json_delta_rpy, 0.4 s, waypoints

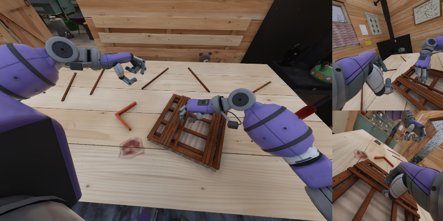R 469 58 75, -1 24 -97, -5 97 24, 20, tips 15 30 124, 24 65 126, 6 64 125, -10 41 63. L 470 271 231, 20 -52 -83, -82 38 -43, 12, tips 17 -28 106, 17 -67 108, 6 -43 74, -10 -41 66. Base. Head 24 51. Camera 173 31 488, 58 25 -78, 40 -92 0

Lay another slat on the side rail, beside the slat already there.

{"right": {"position": {"x": 0.4, "y": -0.6, "z": 11.2}, "rotation": {"roll": 0.0, "pitch": 0.1, "yaw": 0.0}, "grip": 0.23, "thumb": {"thumb_x": 0.1, "thumb_y": -1.5, "thumb_z": -0.1}, "index": {"index_x": -0.4, "index_y": 0.7, "index_z": 0.0}, "middle": {"middle_x": 0.0, "middle_y": 0.2, "middle_z": 0.0}, "ring": {"ring_x": 0.0, "ring_y": -0.7, "ring_z": 3.0}}, "left": {"position": {"x": 0.1, "y": -0.4, "z": 0.0}, "rotation": {"roll": 0.0, "pitch": 0.0, "yaw": -0.1}, "thumb": {"thumb_x": 0.2, "thumb_y": -0.6, "thumb_z": 0.3}, "index": {"index_x": 0.0, "index_y": 0.0, "index_z": -0.1}, "middle": {"middle_x": 0.0, "middle_y": -0.1, "middle_z": -0.5}, "ring": {"ring_x": 0.0, "ring_y": 0.0, "ring_z": 0.1}}, "base": {"forward": 0.1, "left": -0.2, "turn_left": 0.0}}
